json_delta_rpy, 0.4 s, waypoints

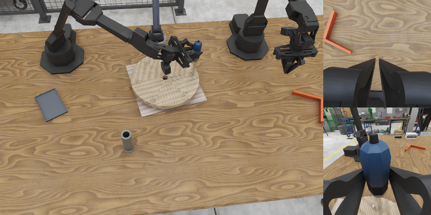R 259 144 951, -27 90 -34, 96 29 1, 31. L 400 469 957, 10 0 -100, -1 -100 -1, 6. Camera 1031 -111 1744, -54 8 -84, 11 99 2

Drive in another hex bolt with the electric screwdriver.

{"right": {"position": {"x": 0.0, "y": 0.1, "z": -0.4}, "grip": 0.32}, "left": {"position": {"x": 0.1, "y": -0.1, "z": -0.3}, "rotation": {"roll": 0.0, "pitch": 0.1, "yaw": 0.1}, "grip": 0.10}}
